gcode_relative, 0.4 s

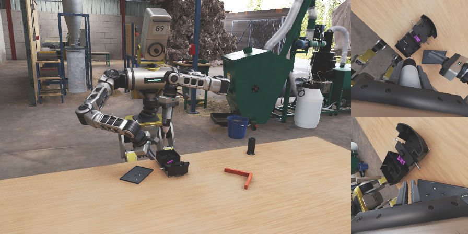R 447 -110 83, -31 52 -79, 74 -38 -55, 8. L 371 -15 227, 0 -9 -100, 59 -80 7, 36. Base. Camera 1658 -474 643, -89 35 -28, 36 93 3

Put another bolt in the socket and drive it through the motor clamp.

T1 G91 G1 X3.7 Y-24.1 Z-2.4 A-17.0 B5.9 C-26.1 S9.0
T2 G91 G1 X31.9 Y-18.2 Z11.9 A-9.9 B-8.3 C-27.6 S26.5
